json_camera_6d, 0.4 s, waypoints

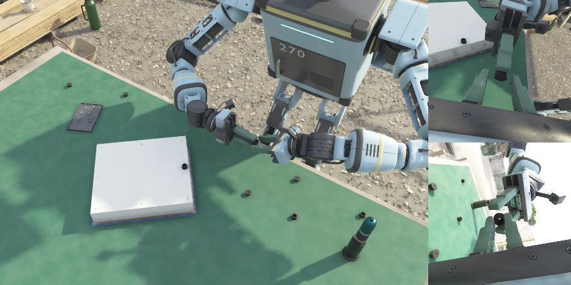R 118 -7 1166, 83 42 -36, 0 -65 -76, 17. L 137 3 1156, -72 -4 69, 55 -63 54, 36. Base. Camera 1819, 0 -65 -76
{"right": {"position": [0.118, -0.007, 1.166], "rotation": [0.554, -0.631, 0.543, -0.002, -0.654, -0.757], "gripper": 0.017}, "left": {"position": [0.137, 0.003, 1.156], "rotation": [-0.417, -0.774, -0.477, 0.552, -0.633, 0.543], "gripper": 0.036}, "base": [0.000, 0.000, 0.000]}

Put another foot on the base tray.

{"right": {"position": [0.040, -0.018, 1.208], "rotation": [0.609, -0.626, 0.487, 0.301, -0.387, -0.872], "gripper": 0.000}, "left": {"position": [0.212, 0.005, 1.142], "rotation": [-0.719, -0.667, -0.193, 0.496, -0.688, 0.530], "gripper": 0.036}, "base": [0.000, 0.000, 0.000]}
